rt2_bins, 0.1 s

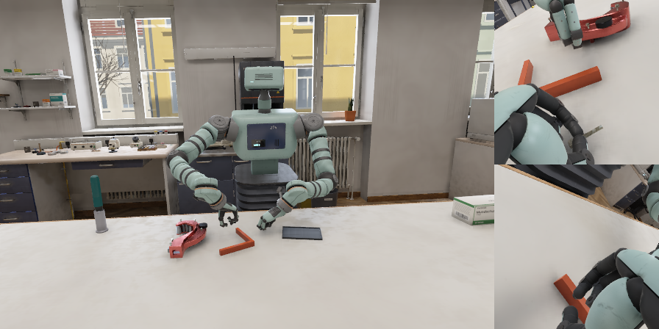R 489 -192 45, 0 -1 -100, -58 82 -1, 4, tips 15 27 90, 15 52 92, 5 36 62. L 453 -57 9, -34 -25 -91, -60 80 0, 0, tips 15 -34 90, 16 -46 91, 6 -38 53. Base. Camera 1516 -166 515, -97 5 -22, 5 100 -3

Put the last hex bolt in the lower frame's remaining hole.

0 128 128 128 128 128 128 242 128 128 128 128 128 128 128 128 128 128 128 135 128 128 128 255 128 129 129 128 128 128 128 128 128 128 128 128
